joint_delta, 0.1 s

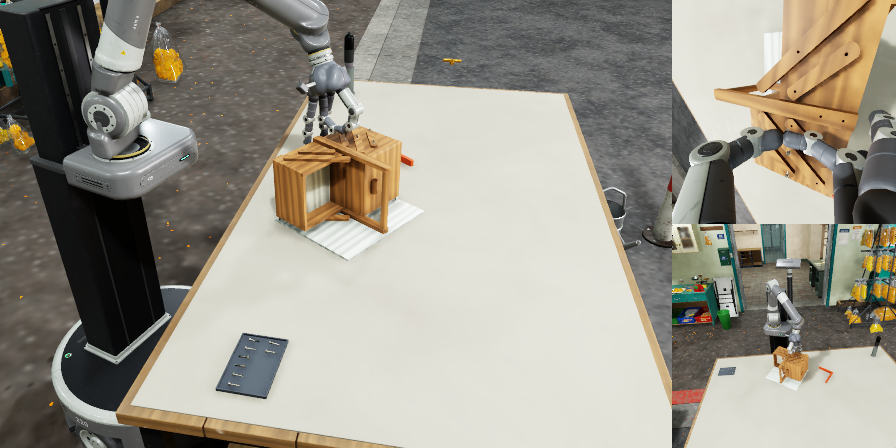R joints -16 16 30 111 -56 57 -110, 523 291 218, 41 -11 -90, -88 23 -43, 0, tips 0 -13 158, 30 113 166, 0 8 159, -30 113 166. Torso joints 669. Base. Camera 1168 -934 855, -40 73 -55, 88 48 0

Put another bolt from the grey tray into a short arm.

R500501500502500496504500t500501500m500499500r500500500 B500500500
